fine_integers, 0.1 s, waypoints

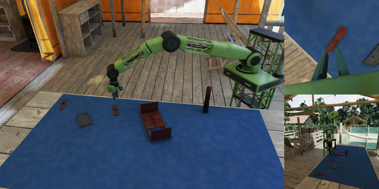R 1103 -293 109, -1 0 -100, 82 57 0, 22. Base. Camera 1506 1091 1097, -34 -76 -56, -90 43 -3
110347,-29329,10900,-14468,-27816,11,2181,0,0,0

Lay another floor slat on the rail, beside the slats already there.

111322,-29044,8075,-8096,-30357,6,2181,-37,19,4
